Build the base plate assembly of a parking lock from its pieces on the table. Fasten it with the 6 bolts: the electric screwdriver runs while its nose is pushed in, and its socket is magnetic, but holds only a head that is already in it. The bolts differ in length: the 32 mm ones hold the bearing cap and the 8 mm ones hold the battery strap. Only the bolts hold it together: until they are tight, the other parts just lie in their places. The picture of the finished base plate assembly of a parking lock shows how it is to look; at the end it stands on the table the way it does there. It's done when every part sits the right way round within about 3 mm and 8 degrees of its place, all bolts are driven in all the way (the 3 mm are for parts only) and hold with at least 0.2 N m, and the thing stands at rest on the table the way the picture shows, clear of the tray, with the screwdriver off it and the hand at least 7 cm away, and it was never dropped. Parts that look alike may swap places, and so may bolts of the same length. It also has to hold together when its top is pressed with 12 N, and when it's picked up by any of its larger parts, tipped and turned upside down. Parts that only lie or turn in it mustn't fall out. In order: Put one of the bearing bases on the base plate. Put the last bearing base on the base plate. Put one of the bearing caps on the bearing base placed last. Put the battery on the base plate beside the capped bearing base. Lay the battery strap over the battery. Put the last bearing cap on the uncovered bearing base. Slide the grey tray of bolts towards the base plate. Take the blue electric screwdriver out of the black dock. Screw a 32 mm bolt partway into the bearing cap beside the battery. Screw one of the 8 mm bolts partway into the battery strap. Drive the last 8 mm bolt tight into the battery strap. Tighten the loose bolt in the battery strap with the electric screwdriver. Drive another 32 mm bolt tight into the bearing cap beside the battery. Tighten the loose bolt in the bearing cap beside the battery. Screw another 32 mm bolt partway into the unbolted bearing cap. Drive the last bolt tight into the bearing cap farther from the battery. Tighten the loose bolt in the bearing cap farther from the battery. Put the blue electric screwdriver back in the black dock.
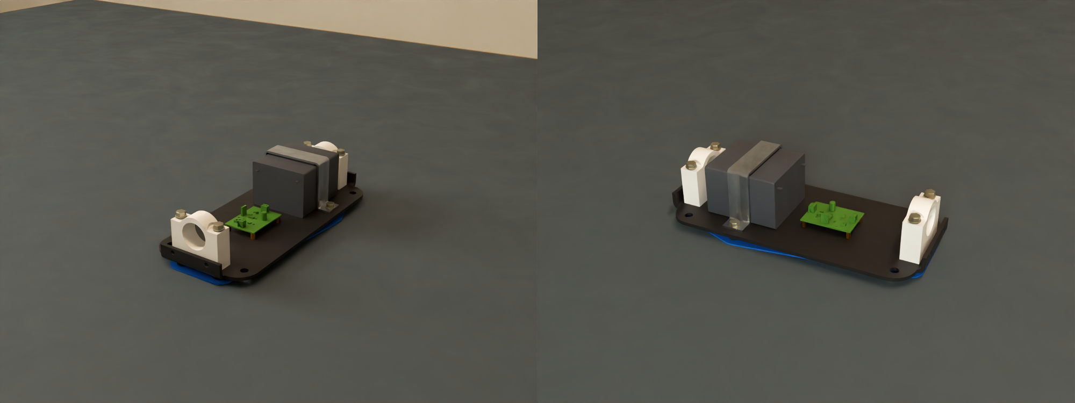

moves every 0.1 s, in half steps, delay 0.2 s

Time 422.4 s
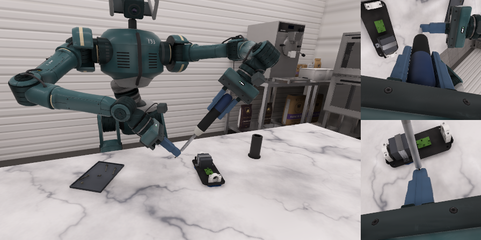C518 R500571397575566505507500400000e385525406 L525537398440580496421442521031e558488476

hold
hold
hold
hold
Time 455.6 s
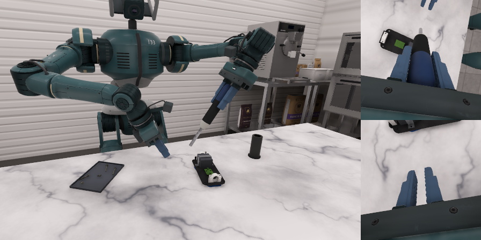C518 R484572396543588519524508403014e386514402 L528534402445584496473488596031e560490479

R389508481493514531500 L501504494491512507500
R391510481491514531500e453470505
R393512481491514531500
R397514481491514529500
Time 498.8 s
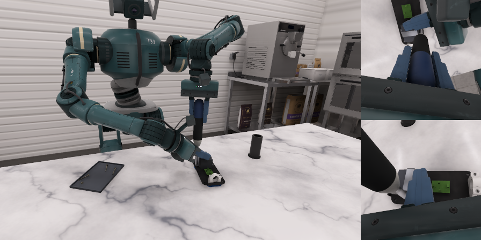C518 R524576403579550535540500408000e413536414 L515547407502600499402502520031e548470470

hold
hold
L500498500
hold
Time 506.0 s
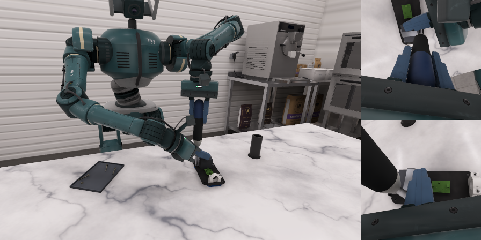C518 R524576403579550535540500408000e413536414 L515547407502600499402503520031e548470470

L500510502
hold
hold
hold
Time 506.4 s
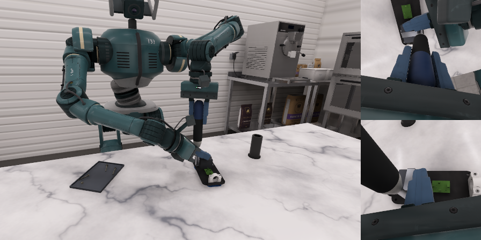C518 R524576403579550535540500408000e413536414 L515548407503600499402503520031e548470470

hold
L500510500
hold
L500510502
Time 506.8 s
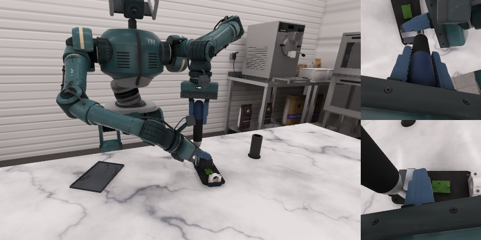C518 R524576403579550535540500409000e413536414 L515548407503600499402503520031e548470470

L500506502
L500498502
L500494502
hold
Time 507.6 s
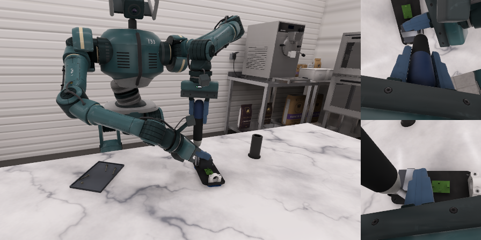C518 R524576403579550535540500408000e413536414 L515547407502600499402503520031e548470470

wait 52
R500502500
R500506500 L500496500
R500508500 L500494500
R500508500 L500490500
R498508502 L500484502
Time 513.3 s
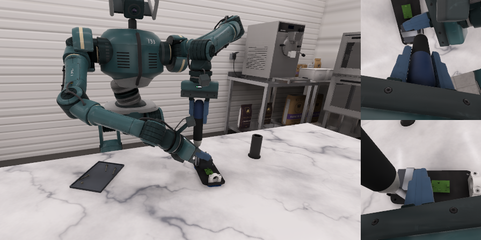C518 R525576403579550535540500408000e414536414 L515547407502600499402502520031e548470470

L500478500
L500474500
L500466500
R496504500 L500458500
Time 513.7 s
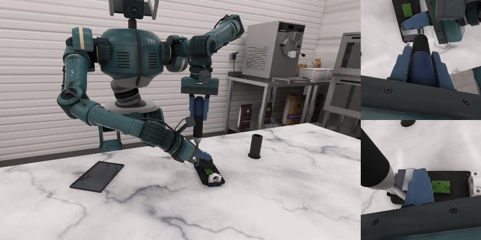C518 R525576403580549535540500408000e414537415 L515544407502600500402502520031e548469471

R494496497 L500452500
R490482495500500502500 L500456498
R482464494502502504500 L502470500
R467464491503504510514 L500482500
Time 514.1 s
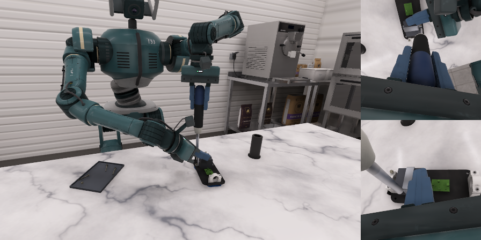C518 R523575402579550535540500408000e412536414 L515534407502600500402502520031e547465473

R445476484506510519511
R426488480509516529500 L500498498500504502500
R410502477512520537500 L504500498499512506500
R404510474514524542500 L511498495497524514500
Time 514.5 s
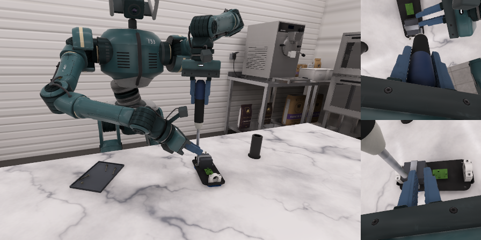C518 R512569399574559531532509406011e401529407 L515532407502600500402502521031e548464473

R400512474512526541500 L517498492494538521500
R398512474510528541500 L519500490491550527500
R398512474510530541500 L521502488489558529500
R398510472508530539500 L524502486485560531500
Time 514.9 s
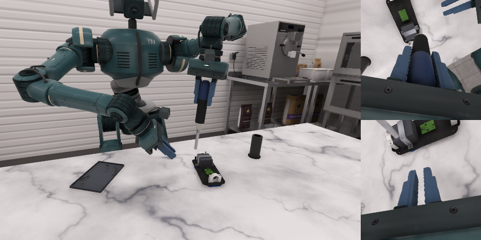C518 R490571393558578524507524403011e387519403 L518532405486599497413489547031e554471476

R398508472506532539500 L523504488481560532500e521544510
R396508471504534539500 L523506488477560532500
R396508473500536538500 L524506486473558529500
R396508473498536538500e461464504 L524508486469554529500
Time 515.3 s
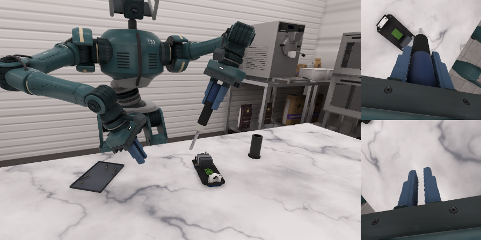C518 R470573388541590517479527406011e378514403 L522533402463593497442480579031e558478478

R398510474496536536500 L519510490469548527500
R400510474495536534500 L517510494476538522500
R402512474493536531500 L511506495482526514500
R416514477493530525500 L504502496489514509500
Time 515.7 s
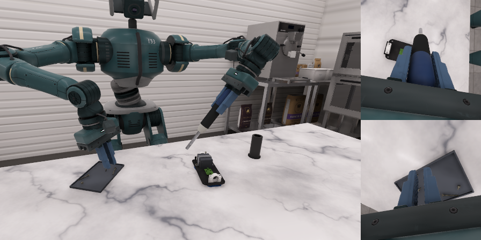C518 R444575382516599506445514418011e367506405 L528536400441581496483492598031e559491477

R439520484496522520500
R465522490497514514500
R484520496 L502498500
R494514501
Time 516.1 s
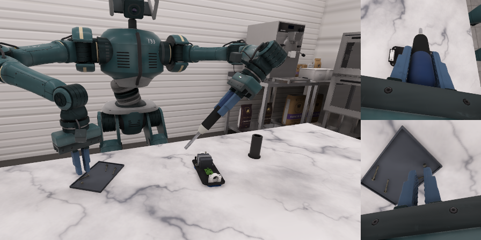C518 R431579378502600501430502429011e363505406 L528536399438578496489497599031e559492476

hold
hold
hold
hold
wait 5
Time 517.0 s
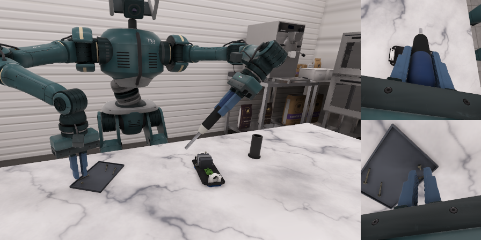C518 R430581378500600500429500429011e363506406 L529536399438578496489496599031e559492476

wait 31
R500506500
R502510500500498500500
R502512500
R500512500
R498512500
R500510500500498500500
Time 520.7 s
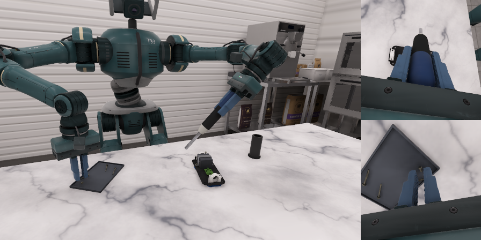C518 R430584378500600500430500429011e364507406 L529536399438578496489496599031e559492476

R500510502
R500508502
R500506500
R500504500
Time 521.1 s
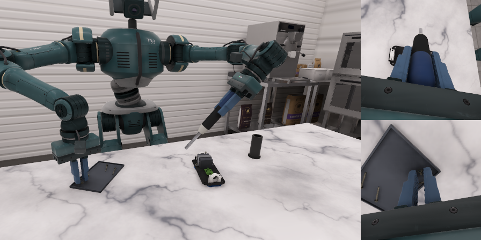C518 R430586378500600500431500428011e364508406 L529536399438578496489496599031e559492476

R500504500
R500504500
R500504500
R500504500
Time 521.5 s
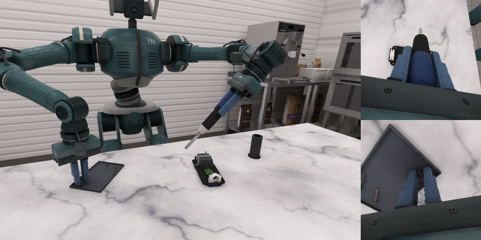C518 R430587378500600500431500428011e364508406 L529536399438578496489496599031e559492476

R500504500
hold
R500500500
hold
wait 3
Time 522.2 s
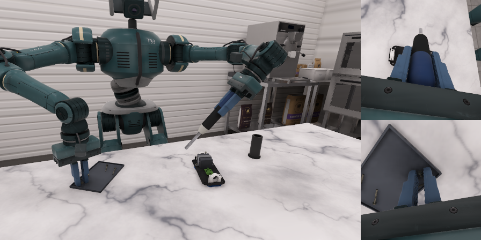C518 R430587378500600500431500428011e364508406 L529536399438578496489496599031e559492476

hold
hold
hold
hold
hold
hold
R500500500500500500489
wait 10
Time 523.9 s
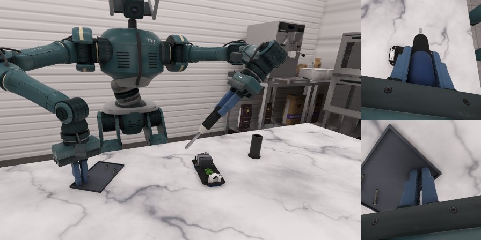C518 R430587378500600500431500428006e364508406 L529536399438578496489496599031e559492476

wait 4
R500496500
R502492500
R506488501
R510490503
R514496503
R516502502
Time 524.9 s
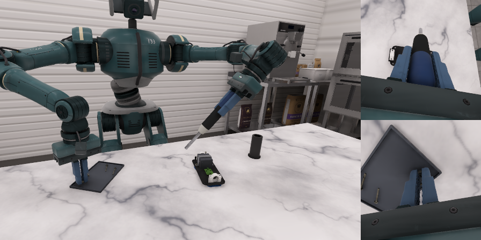C518 R431586378500600500430500428006e364508406 L529536399438578496489496599031e559492476

R508506501
R502510500
R500508500
R500506500500500500514
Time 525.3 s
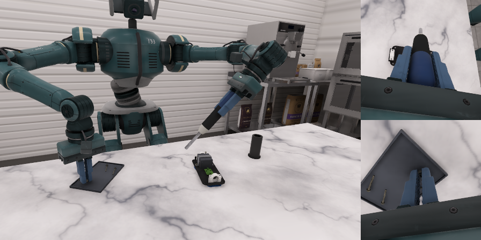C518 R433586379500600500431500428006e367509405 L529536399438578496489496599031e559492476

R500502500500500500505
hold
hold
hold
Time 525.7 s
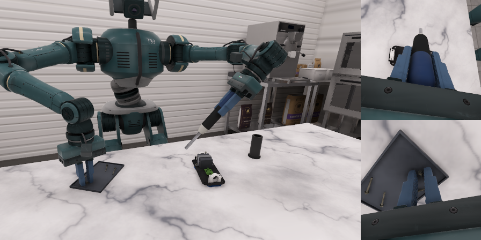C518 R433587379500600500430500428015e367509405 L529536399438578496489496599031e559492476

R500496500
R500492500
R498484502
R496480504
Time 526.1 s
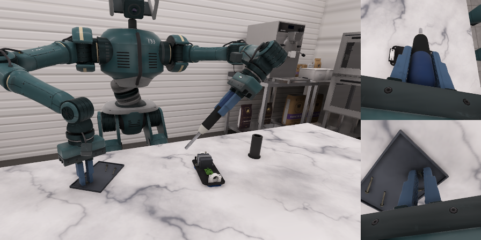C518 R433586378500600500431500428011e367509405 L529536399438578496489496599031e559492476

R496480504
R493484505
R493488505
R496494504
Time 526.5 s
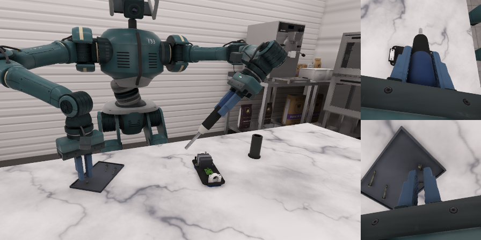C518 R433583379500600500431500428011e365507405 L529536399438578496489496599031e559492476

hold
R500498502
hold
R500500500
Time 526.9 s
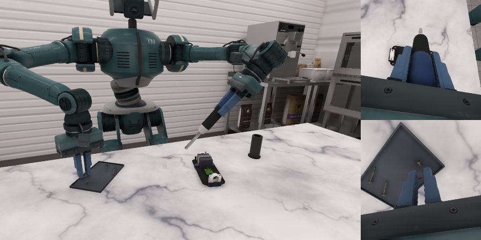C518 R432581380500600500430500428011e364506406 L529536399438578496489496599031e559492476

hold
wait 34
R500500500500500500503
R500504500500502500500
R500512502500506500500
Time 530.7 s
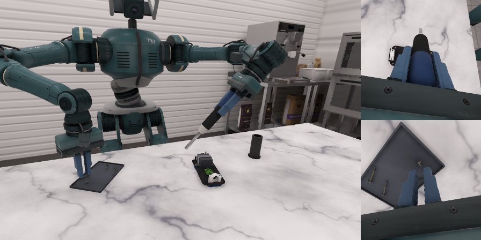C518 R432581380500600500430500428014e364506406 L529536399438578496489496599031e559492476

R500518502500506500500
R500520500498506500500
R500518500
R498516500
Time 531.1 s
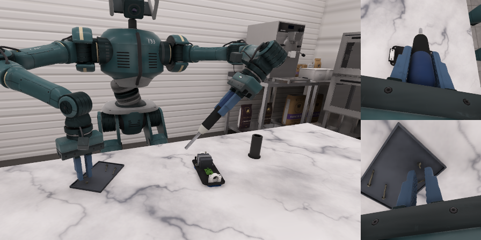C518 R432585380500600500427500431014e365508406 L529536399438578496489496599031e559492476

R498512500
R500506500
hold
hold
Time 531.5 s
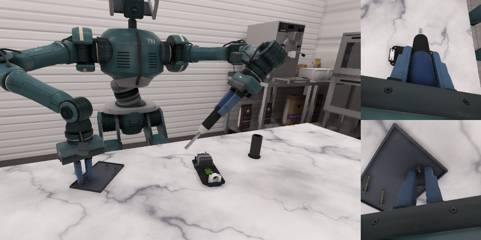C518 R432587380500600500427500431014e365509406 L529536399438578496489496599031e559492476

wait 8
R500502500500500500486
hold
R500502500
hold
hold
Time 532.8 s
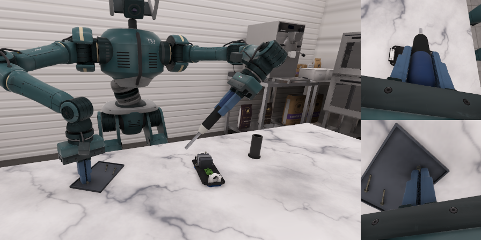C518 R432587380500600500427500431002e365509406 L529536399438578496489496599031e559492476

hold
hold
hold
hold
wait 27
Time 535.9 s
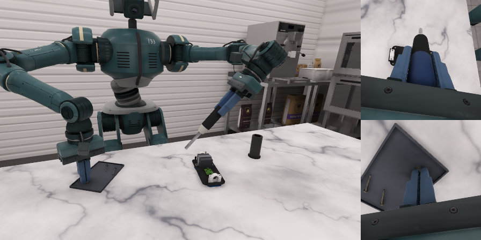C518 R432587380500600500427500431001e365509406 L529536399438578496489496599031e559492476

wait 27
R500494500
R500486500
R508474503500498496500
R518464506501494494500
R537464510501484490500
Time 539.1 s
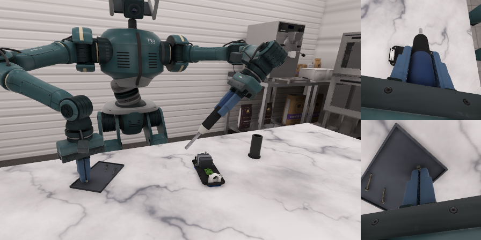C518 R432585380500600500427500431001e365509406 L529536399438578496489496599031e559492476

R559468516500476484500
R578472522498470478500
R588476523497466474500e527500491
R594478524495464471500
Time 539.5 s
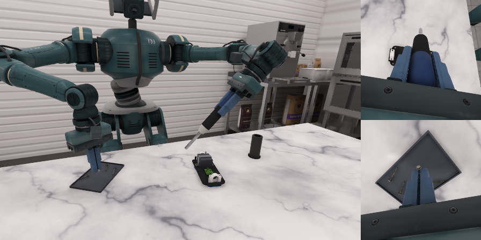C518 R442578383510599500438507422001e366507405 L529536399438578496489496599031e559492476

R594478524493464473500
R592478525491464473500
R592476523491464471500
R592478523489466471500
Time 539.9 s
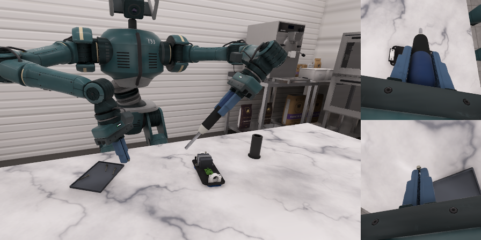C518 R465572389532595501468513406001e375509403 L529536399438578496489496599031e559492476

R590478523487468473500
R588478523485470474500
R582482522485472474500
R566494519488478481500e536510500
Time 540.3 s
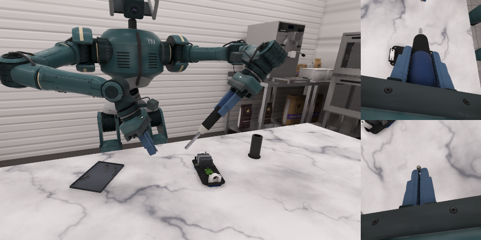C518 R483568393549587503492508401001e381511402 L529536399438578496489496599031e559492476

R551504511493486487500
R536514506497494494500
R524522504
R514520503
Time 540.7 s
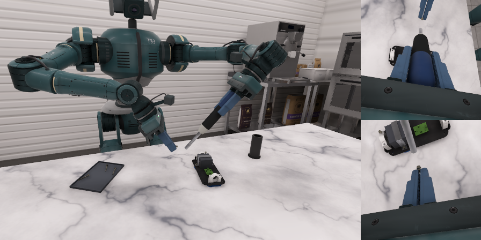C518 R497568397559581504507500400001e391515402 L529536399438578496489496599031e559492476

R506512501
R502504500
hold
R500500500
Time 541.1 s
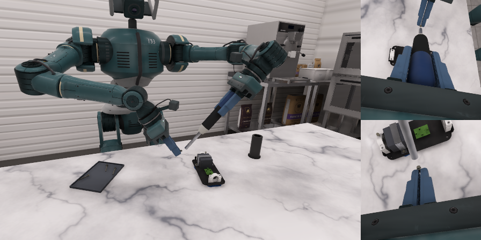C518 R500571397559581504507500400001e393516402 L529536399438578496489496599031e559492476

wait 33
L494498499
L486498497
L486500497
R500498500 L490504499
L494504499
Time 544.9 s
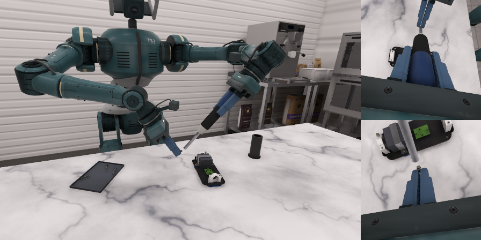C518 R500571397559581504507500400001e393516402 L527536399438578496489497599031e559492476

L498504500
L498502500
L498500502
L498500502
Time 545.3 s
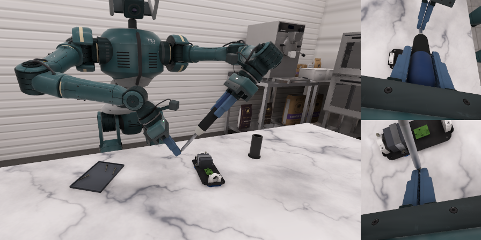C518 R500570397559581504507500400001e393516402 L526537398438578496489496599031e559493476

hold
hold
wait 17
L498500500520474502500
L498500500548438505500
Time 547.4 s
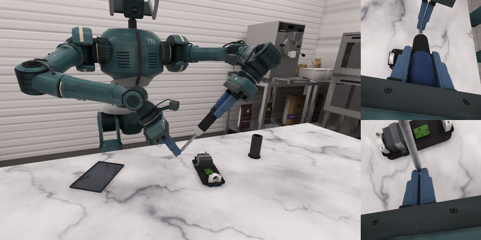C518 R500571397559581504507500400001e393516402 L525538399438578496489497599031e559493476

L498500500564418506500
L498498500568414505500
L498498500568414505500
L498500500566416507500e496478500
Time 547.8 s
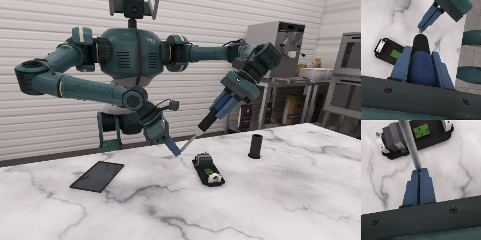C518 R499571397559581504507500400001e393516402 L525538399438578495453468582031e559491476

L500500500546442505500
L500496502520476502500
L500496502
hold
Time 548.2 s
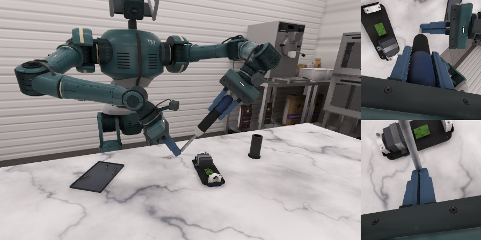C518 R500571397559581504507501400001e393517402 L525538398439579495423441523031e558488476

hold
hold
hold
hold
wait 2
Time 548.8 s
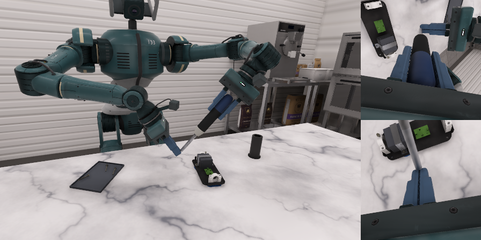C518 R500570397559581504507500400001e393517402 L525538398439579495422441520031e558487476

hold
hold
hold
hold
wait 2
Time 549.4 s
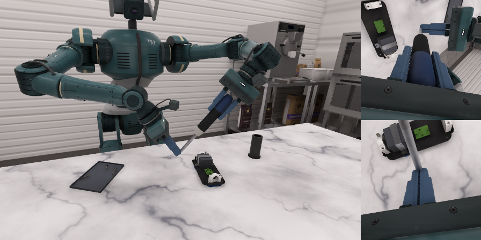C518 R500570397559581504507500400001e393517402 L525538398439579495422441520031e558487476

hold
hold
hold
hold
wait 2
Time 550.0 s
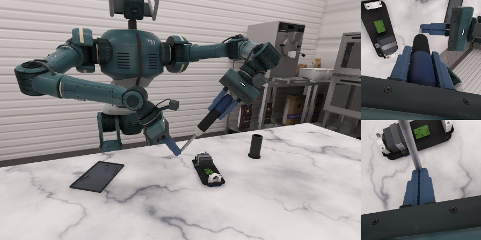C518 R500570397559581504507500400001e393517402 L525538398439579495422441520031e558487476

hold
hold
hold
hold
hold
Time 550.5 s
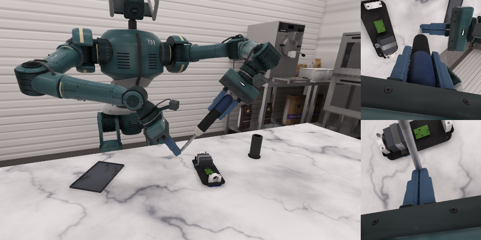C518 R500570397559581504507500400001e393517402 L525538398439579495422441520031e558487476

hold
hold
hold
hold
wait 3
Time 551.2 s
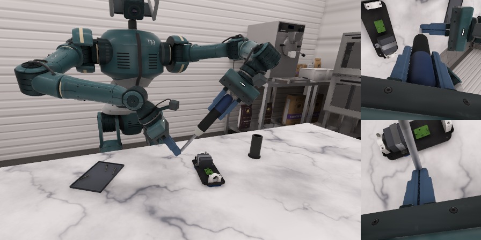C518 R500570397559581504507500400001e393517402 L525538398439579495422441520031e558487476

hold
hold
hold
hold
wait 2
